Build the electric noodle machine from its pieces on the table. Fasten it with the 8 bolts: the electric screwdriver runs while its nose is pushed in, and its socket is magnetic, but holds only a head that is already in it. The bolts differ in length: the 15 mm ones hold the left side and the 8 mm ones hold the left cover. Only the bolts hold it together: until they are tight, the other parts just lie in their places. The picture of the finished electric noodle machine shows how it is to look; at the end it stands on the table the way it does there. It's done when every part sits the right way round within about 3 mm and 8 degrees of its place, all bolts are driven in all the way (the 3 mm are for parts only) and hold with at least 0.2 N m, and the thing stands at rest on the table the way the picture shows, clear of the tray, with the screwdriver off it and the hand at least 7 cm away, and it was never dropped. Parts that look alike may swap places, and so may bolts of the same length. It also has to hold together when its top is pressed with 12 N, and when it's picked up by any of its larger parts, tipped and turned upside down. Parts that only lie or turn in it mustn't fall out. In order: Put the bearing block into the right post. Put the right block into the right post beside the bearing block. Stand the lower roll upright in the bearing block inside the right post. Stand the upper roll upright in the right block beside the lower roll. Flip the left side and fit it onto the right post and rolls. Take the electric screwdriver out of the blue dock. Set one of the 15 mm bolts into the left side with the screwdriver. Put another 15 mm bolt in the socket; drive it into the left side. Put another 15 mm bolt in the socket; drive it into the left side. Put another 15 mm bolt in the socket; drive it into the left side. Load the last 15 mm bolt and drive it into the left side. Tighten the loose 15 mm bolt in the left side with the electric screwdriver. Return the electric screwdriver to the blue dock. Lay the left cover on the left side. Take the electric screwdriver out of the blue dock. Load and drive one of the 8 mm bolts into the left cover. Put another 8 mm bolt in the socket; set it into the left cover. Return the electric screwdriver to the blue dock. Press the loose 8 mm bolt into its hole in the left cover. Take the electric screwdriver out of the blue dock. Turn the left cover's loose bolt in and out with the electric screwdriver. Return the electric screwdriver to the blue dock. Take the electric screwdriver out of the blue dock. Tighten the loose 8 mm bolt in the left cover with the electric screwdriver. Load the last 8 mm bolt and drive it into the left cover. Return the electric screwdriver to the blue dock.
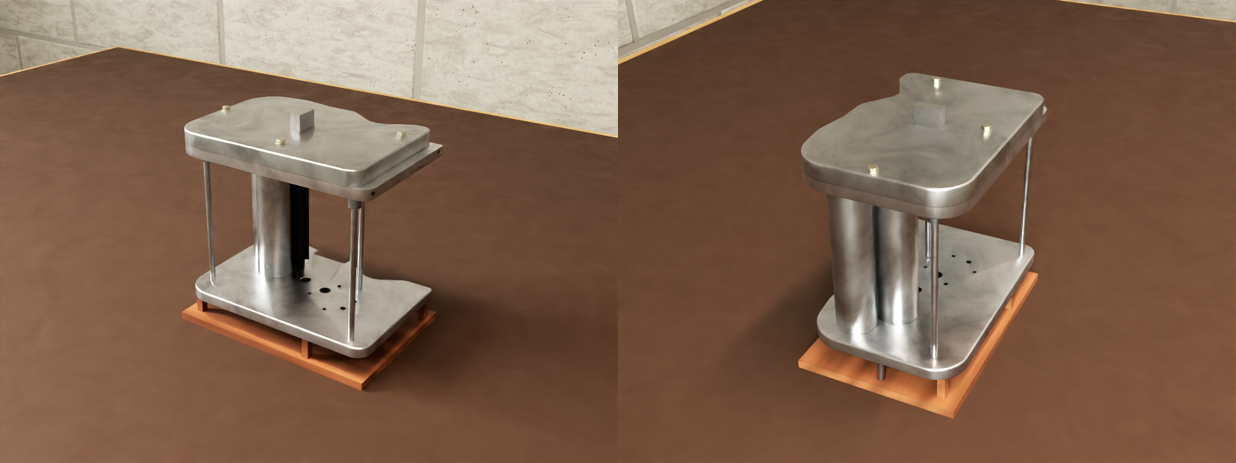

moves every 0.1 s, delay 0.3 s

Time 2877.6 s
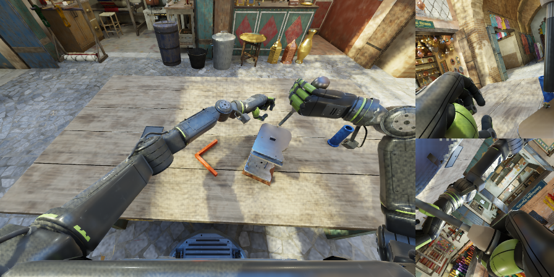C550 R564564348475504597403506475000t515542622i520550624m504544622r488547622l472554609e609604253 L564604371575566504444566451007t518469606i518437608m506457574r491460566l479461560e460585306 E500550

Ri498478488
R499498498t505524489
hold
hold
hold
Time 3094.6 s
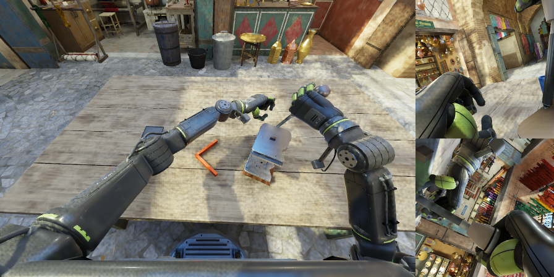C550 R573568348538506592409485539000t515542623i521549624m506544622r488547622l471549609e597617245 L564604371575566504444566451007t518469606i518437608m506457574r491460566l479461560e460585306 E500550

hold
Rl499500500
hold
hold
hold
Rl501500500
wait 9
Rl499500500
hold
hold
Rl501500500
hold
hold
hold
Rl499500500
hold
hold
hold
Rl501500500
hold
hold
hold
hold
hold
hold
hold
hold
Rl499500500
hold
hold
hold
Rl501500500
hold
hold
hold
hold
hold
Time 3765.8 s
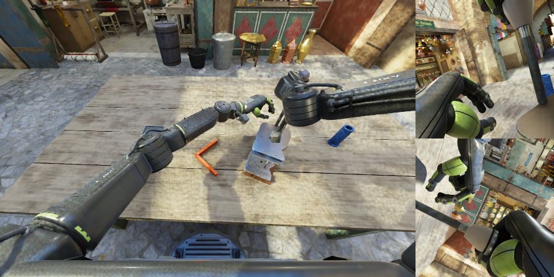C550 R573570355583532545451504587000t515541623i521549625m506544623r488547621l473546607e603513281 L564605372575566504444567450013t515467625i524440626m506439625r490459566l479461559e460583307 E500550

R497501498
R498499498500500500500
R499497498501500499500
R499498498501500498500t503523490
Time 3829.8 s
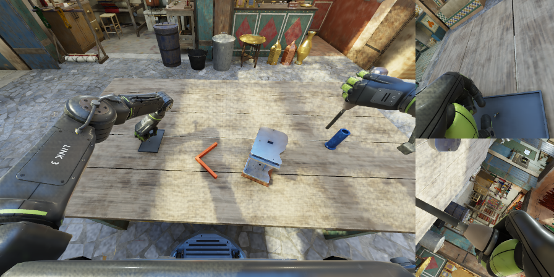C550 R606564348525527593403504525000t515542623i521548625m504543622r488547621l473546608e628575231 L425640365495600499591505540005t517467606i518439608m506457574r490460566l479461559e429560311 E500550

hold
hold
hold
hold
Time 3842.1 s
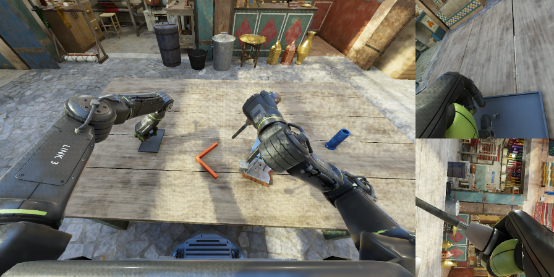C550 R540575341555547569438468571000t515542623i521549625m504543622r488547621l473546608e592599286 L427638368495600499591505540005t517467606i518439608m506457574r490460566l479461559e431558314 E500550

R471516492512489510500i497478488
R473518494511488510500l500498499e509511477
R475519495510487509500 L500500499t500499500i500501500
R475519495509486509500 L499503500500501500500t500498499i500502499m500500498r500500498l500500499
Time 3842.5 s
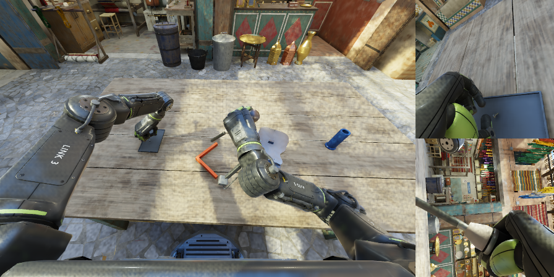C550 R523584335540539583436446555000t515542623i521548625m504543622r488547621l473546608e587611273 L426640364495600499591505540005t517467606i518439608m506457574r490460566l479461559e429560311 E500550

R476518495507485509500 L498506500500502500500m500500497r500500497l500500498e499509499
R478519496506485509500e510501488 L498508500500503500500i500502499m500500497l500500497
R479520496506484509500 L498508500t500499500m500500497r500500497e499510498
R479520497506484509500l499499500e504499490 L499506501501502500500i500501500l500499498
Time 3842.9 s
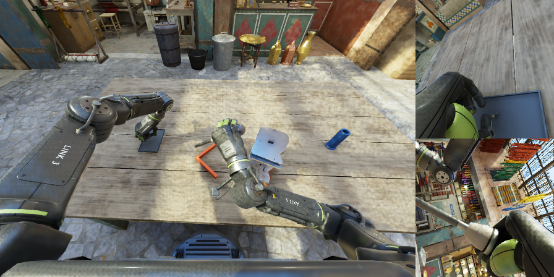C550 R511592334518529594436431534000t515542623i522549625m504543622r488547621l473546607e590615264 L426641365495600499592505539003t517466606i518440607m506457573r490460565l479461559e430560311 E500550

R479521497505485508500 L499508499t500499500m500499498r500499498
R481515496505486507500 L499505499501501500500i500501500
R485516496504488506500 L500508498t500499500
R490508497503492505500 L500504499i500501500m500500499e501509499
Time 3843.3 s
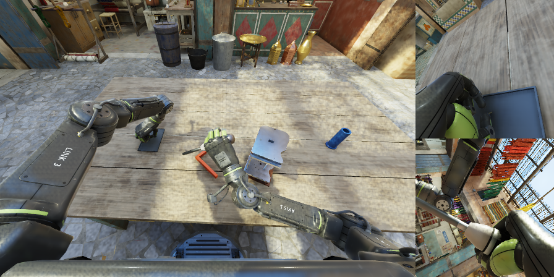C550 R500600333490520598441420510000t515542623i522549625m504543622r488547621l473546608e592615258 L425643366495600499593505536001t517465605i518441607m506457569r490459562l479460556e430563311 E500550

R493504498501495503500 L501502499t500500501i500499501m500500506r500501505l500501504
L500502499l501502503
L500501499m500500505r500501503
L500501498r500500501l500500501
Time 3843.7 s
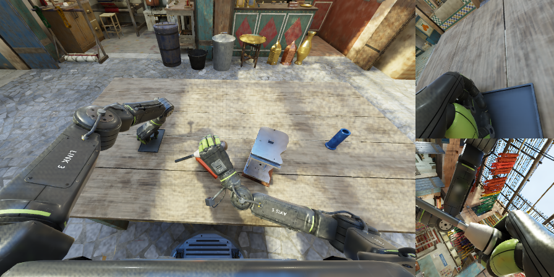C550 R494606332477514596445416499000t515542623i522549625m504543622r488547621l473546608e592616259 L425647365495600499593505536000t517464605i518442607m506456568r490459561l479460555e430566310 E500550

L500502498t500501501
hold
R500499499
hold
Lt500502502
Li499501501
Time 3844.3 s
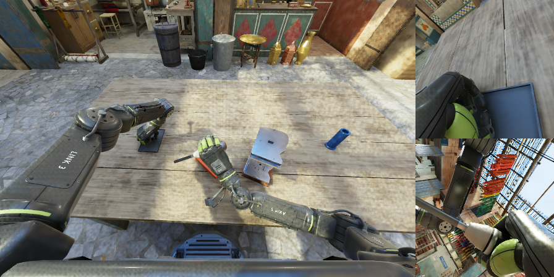C550 R494607332476514596446416499000t515542623i522549625m504543622r488547621l473546608e592616259 L425648366495600500593505536000t517464606i519441607m506456574r491460566l479461559e430567310 E500550

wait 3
L501502498i499500501
hold
Lt500497501i500505500
hold
Ri497477487 Lt500497500i501505500
Lt500498500i500504500
Lt500497500
Lt500502500i500500501
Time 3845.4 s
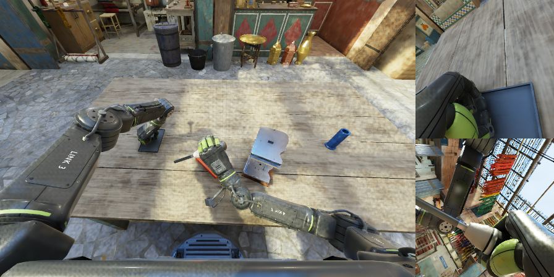C550 R494607332476514596446416499000t515542623i521549625m504543622r488547621l473546608e592616259 L425648366495600500593505536000t518462606i519446608m507456574r491460566l479461559e430567310 E500550

Lt500500499i500501499m500500498r500500499l500500499
Lm500500497r500500497l500499498
Lt500498500i500502500m500500497l501500497
Lm500500497r500500497l501500497
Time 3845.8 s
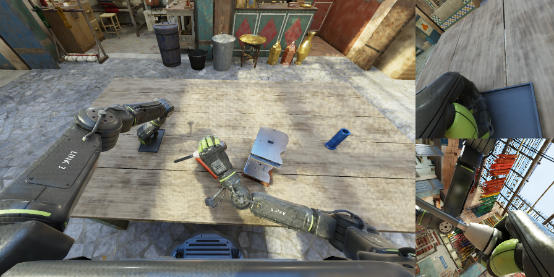C550 R494607332476514596446416499000t515542623i521549625m504543622r488547621l473546608e592616259 L425648366495600500593505536000t518461606i519448608m507456574r491460566l479461559e430567310 E500550

Lm500500497l500500498
Lr499499498l500499499
hold
hold
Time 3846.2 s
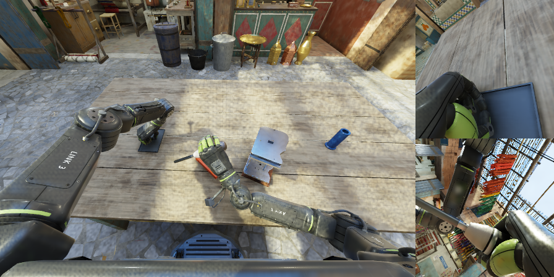C550 R494607332476514596446416499000t515542623i521549625m504543622r488547621l473546608e592616259 L425648366495600500593505536000t517461606i519448607m507456570r491460562l479461556e430567310 E500550

L500502498
hold
hold
hold
Rl499499500
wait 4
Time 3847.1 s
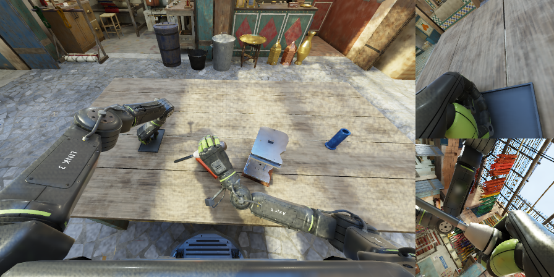C550 R494607332476514596446416499000t515542623i521549625m504543622r488547621l473546608e592616259 L425648366495600500593505536000t517461606i519448607m507456569r490459561l479460555e430567310 E500550

hold
hold
hold
Rl499498499
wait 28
Rl498499500
hold
hold
hold
hold
hold
hold
hold
Rl499498499
hold
hold
hold
hold
hold
hold
hold
hold
hold
hold
hold
hold
hold
hold
hold
hold
hold
hold
hold
hold
hold
Lt501498499
hold
hold
hold
hold
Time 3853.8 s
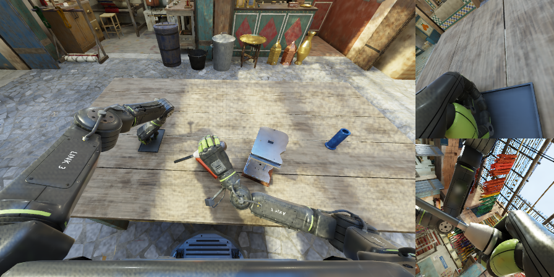C550 R494607332476514596446416499000t515542623i521549625m504543622r488547621l473546607e592616259 L425648366495600500593505536000t518461606i519448607m507456569r490459561l479460555e430567310 E500550

hold
hold
hold
Rl498499500
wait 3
Rl499498500
Li500502499
Lt501497499i501503499m500500498r500499498l500500499
Ll500500498
Lm500500498r500499498
hold
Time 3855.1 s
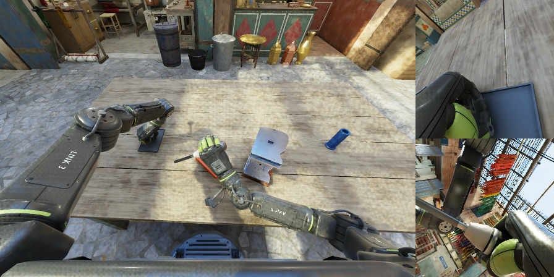C550 R494607332476514596446416499000t515542623i521549625m504543622r488547621l472547608e592616259 L425648366495600500593505536000t518461606i519448607m507456569r490459561l479460555e430567310 E500550

L500501499t500497499m500500499
L500500499r500500499
L500499499t500496498i500503498m500499498l500499499
L500497498t500495498i500504498r500499498
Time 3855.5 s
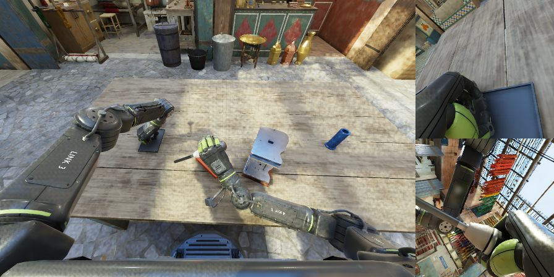C550 R494607332476514596446416499000t515542623i521549625m504543622r488547621l472547608e592616260 L425648365495600500593505536000t518461606i520449607m507456567r490458559l478460553e430567310 E500550

L500495498m500499498r500499498l500499498
L500493499m500500498
L500490499
Rl500498499 L500487499499501499500
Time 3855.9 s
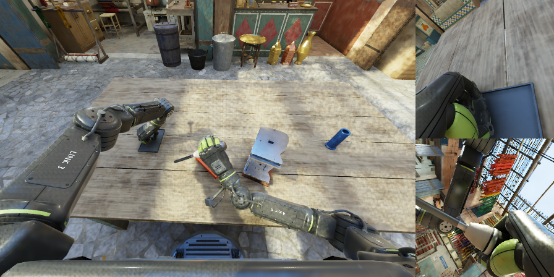C550 R494607332476514596446416499000t515542623i521549625m504543622r488547621l472547608e592616259 L425647365495600499593505536000t518461606i519448608m507455565r490458558l478459553e430567310 E500550

L500485499499502499500r500500499
L500484498498503498500
L501486497498505498500
Rl499499500 L501489497497506497500
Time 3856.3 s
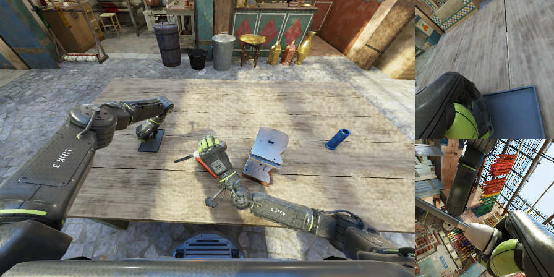C550 R494607332476514596446416499000t515542623i521549625m504543622r488547621l473547608e592616259 L425644365495600499594505535000t518461606i519448608m507455563r490457557l478459551e428564310 E500550

L502492497496506496500
L502494497496507496500
L501496497496508496500
L501496497496507497500
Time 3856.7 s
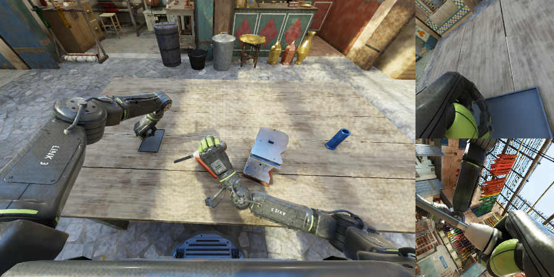C550 R494607332476514596446416499000t515542623i521549625m504543622r488547621l473546607e592616259 L425639364498600496596503529000t518461606i519448608m507455563r490457556l478459551e424560310 E500550

L501496496496507497500
L501495496496507496500
L502495497496508496500
L503496497496508496500
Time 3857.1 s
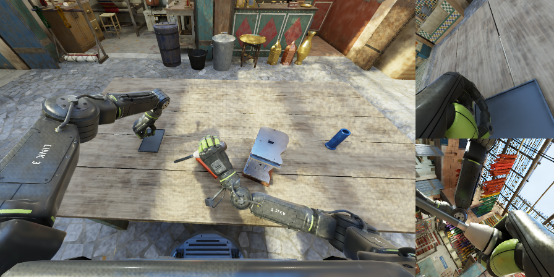C550 R494607332476514596446416499000t515542623i521549625m504543622r488547621l473546608e592616259 L426637363503599490598499518000t518461606i519448608m507455563r490457556l478459551e422558309 E500550

L502496497496508496500
Rl499499500 L501495497496507496500
L501495497496507496500
L502496497496507496500
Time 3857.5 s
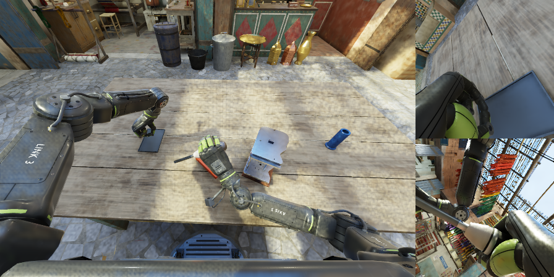C550 R494607332476514596446416499000t515542623i521549625m504543622r488547621l473546608e592616259 L427636362507598483600494507000t518461606i519448608m507455563r490457556l478459551e419556309 E500550

L502496497497508496500
Rl499498499 L502496497497508496500
L502496497496507496500
L502496496496507497500
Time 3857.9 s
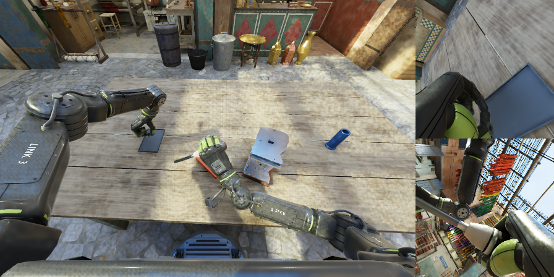C550 R494607332476514596446416499000t515542623i521549625m504543622r488547621l473547608e592616259 L428634361510596476599489497000t518461606i519448608m507455563r490457556l478459551e417555308 E500550

L502495496496507497500
L503495497496507496500
L502495497496507496500
L502495496496508496500
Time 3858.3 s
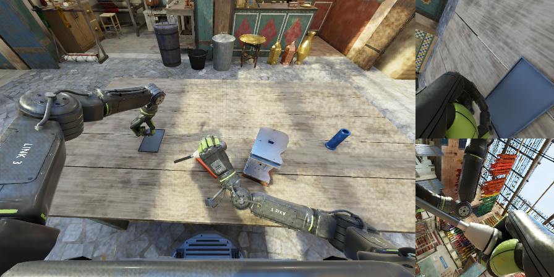C550 R494607332476514596446416499000t515542623i521549625m504543622r488547621l473546608e592616259 L429633360512594469598483487000t518461606i519448608m507455563r490457556l478459551e416554308 E500550

L502495496496508496500
L502496497496507496500
L502496497496507496500
L502496497496508497500
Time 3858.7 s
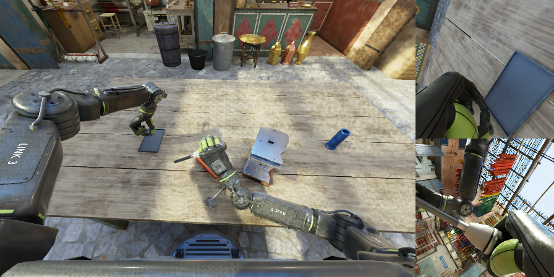C550 R494607332476514596446416499000t515542623i521549625m504543622r488547621l473546608e592616259 L430631358514591462594476477000t518461606i519448608m507455563r490457556l478459551e414554307 E500550

L502495497496508497500
L503495497496507496500
L503495497496507496500
L502494497497508496500
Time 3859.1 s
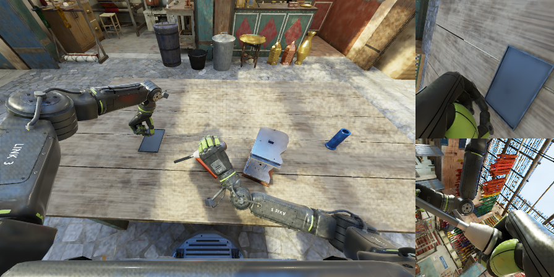C550 R494607332476514596446416499000t515542623i521549625m504543622r488547621l473546608e592616259 L430630357514588455590469468000t518461606i519448608m507455563r490457556l478459551e413553307 E500550

L502495497497508496500
L502496496497508496500
L503497496497508497500
L503496497497508497500t501496498
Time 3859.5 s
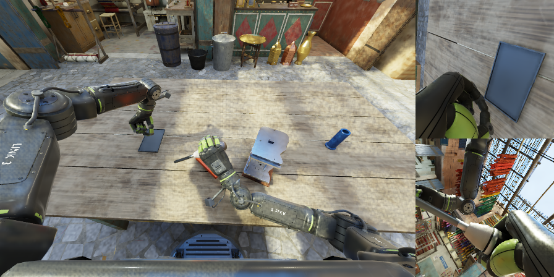C550 R494607332476514596446416499000t515542623i521549625m504543622r488547621l473546608e592616259 L431628356513584448584462461000t518461606i519448608m507455563r490457556l478459551e413553306 E500550

L503496497498508496500
L503497496498508496500
L502498496499508496500
L502498496499508496500e498496499
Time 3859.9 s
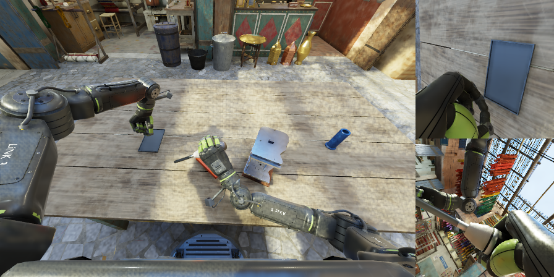C550 R494607332476514596446416499000t515542623i521549625m504543622r488547621l473546608e592616259 L432627355511581443577456453000t518461606i519448608m507455563r490457556l478459551e412552306 E500550

Re501499502 L502497496498508497500
L503497496498508497500
Rl498499500 L503496497499508496500
L502499496499508496500
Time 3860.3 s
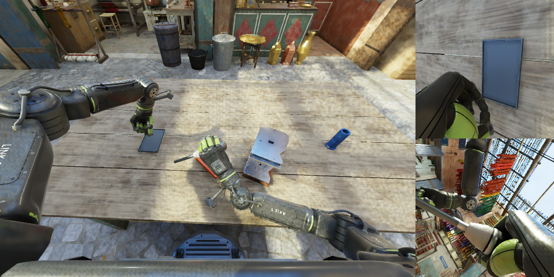C550 R494607332476514596446416499000t515542623i521549625m504543622r488547621l473546608e592617259 L433626354509579440568451445000t518461606i519448608m507455563r490457556l478459551e410551305 E500550

L503497496499509496500
L503496496498509496500
L503497496498508497500
L504498496499508497500
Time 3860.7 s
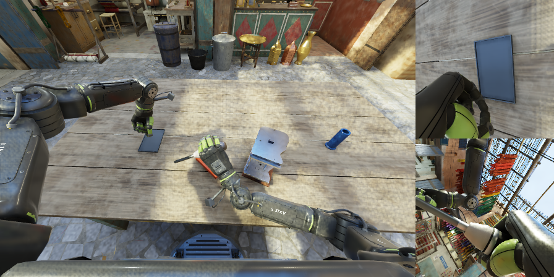C550 R494607332476514596446416499000t515542623i521549625m504543622r488547621l472547608e592616260 L434625352505577437556446438000t518461606i519448608m507455563r490457556l478459551e408550304 E500550

L504498496499508496500
L503497496498508496500
L503497496498509496500
L502497497499509496500
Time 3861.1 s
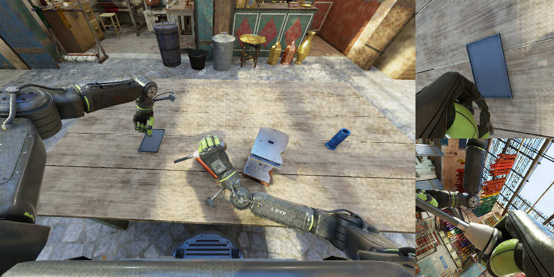C550 R494607332476514596446416499000t515542623i521549625m504543622r488547621l472547608e592616260 L435624351501576435547442433000t518461606i519448608m507455563r490457556l478459551e407550304 E500550

Rl499498499 L502497497499508496500
L502497496498508497500
Rt506523490 L502497496498508497500
L502497495499508496500t500496498
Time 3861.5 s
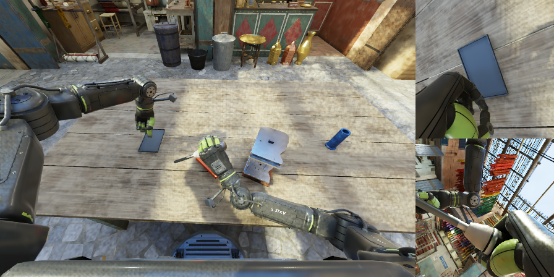C550 R494607332476514596446416499000t515542623i521549625m504543622r488547621l472547608e592616260 L436624350497574433534438429000t518461606i519448608m507455563r490457556l478459551e406550303 E500550

Rl499499500 L503496495499508496500
L503496496499509496500
L503496497498509496500
L503497496498508497500
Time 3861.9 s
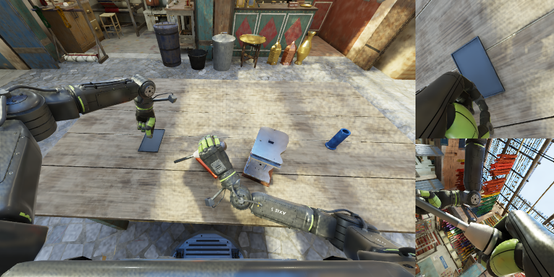C550 R494607332476514596446416499000t515542623i521549625m504543622r488547621l473546607e592616260 L436623348493573432522435428000t518461606i519448608m507455563r490457556l478459551e404550302 E500550

L503497496499508497500
L503497496499508496500
L503498496498508496500
L502498495499509497500
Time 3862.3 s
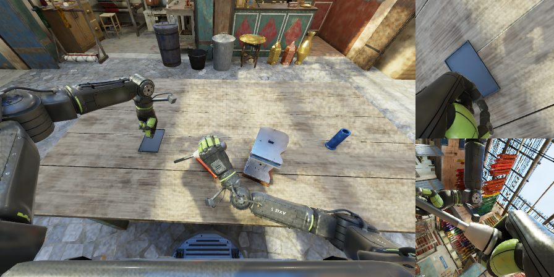C550 R494607332476514596446416499000t515542623i521549625m504543622r488547621l473547608e592616260 L437622347488572431509432427000t518461606i519448608m507455563r490457556l478459551e404550302 E500550

L503498495499509497500
L504497496500508497500
Rl499498500 L504498496500508497500
L503497496501509497500
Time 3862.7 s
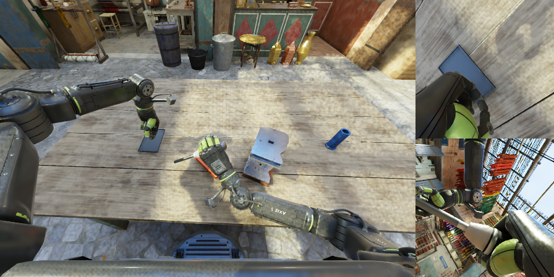C550 R494607332476514596446416499000t515542623i521549625m504543622r488547621l473547608e592616260 L438621346483571432497430428000t518461606i519448608m507455563r490457556l478459551e402551301 E500550

L502498497501506498500
hold
L501499499
hold
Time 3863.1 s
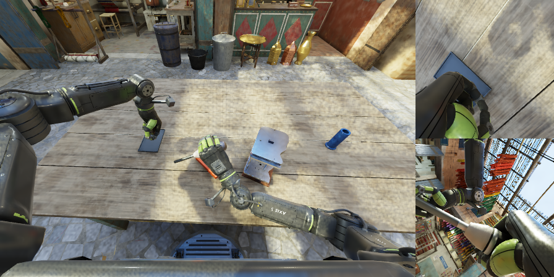C550 R494607332476514596446416499000t515542623i521549625m504543622r488547621l473547608e592616260 L439621345477572434484431430000t518461606i519448608m507455563r490457556l478459551e401551301 E500550

hold
hold
Li501505497
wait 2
L502497499500503499500
L503496498501506498500
Rl500498499 L504496497502508497500
L504497495502508497500
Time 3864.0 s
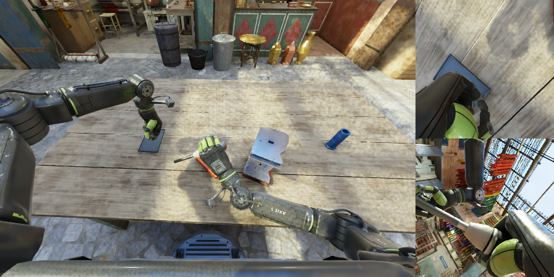C550 R494607332476514596446416499000t515542623i521549625m504543622r488547621l473546608e592616260 L439621344477572435483431430000t518461606i519448608m507455563r490457556l478459551e401551300 E500550

L503497495501509498500
Rl499499500 L503497495501509498500e497496498
Re500500500 L503497495501508497500
L503497495502508497500e496498497
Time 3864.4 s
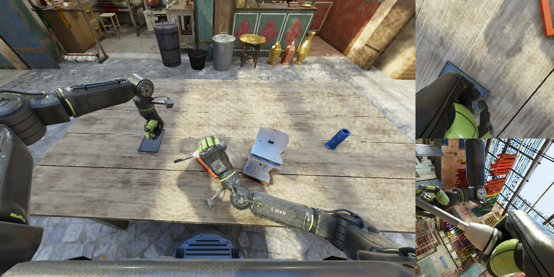C550 R494607332476514596446416499000t515542623i521549625m504543622r488547621l473546607e592616260 L441620344473575439473433431000t518461606i519448608m507455563r490457556l478459551e399551300 E500550

L502498494501509497500
L502494495502509497500
L503497495501509497500
L503498495501509497500
